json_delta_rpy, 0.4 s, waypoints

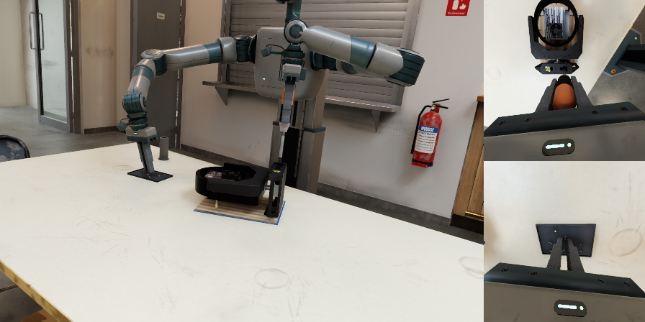R 643 -217 27, -18 13 -98, -3 -99 -13, 12. L 541 302 301, 1 -1 -100, -84 -54 0, 35. Base. Camera 1597 917 475, -78 -57 -26, -60 79 8

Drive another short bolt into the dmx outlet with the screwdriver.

{"right": {"position": {"x": 1.1, "y": -0.7, "z": -8.9}, "rotation": {"roll": 0.0, "pitch": -0.1, "yaw": 0.0}}, "left": {"position": {"x": -0.1, "y": 0.0, "z": 1.2}, "grip": 0.20}}
